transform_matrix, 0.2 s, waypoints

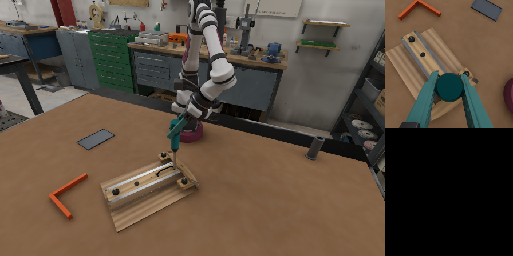R 317 83 235, 11 -58 -81, -96 -26 6, 34. Camera 785 336 599, -78 -30 -55, -39 92 4
matrix: 0.248 -0.963 0.106 0.317 -0.774 -0.262 -0.576 0.083 0.582 0.061 -0.811 0.235; gripper: 0.034

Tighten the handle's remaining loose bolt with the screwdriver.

matrix: 0.223 -0.964 0.142 0.310 -0.799 -0.264 -0.540 0.074 0.558 0.007 -0.830 0.236; gripper: 0.025
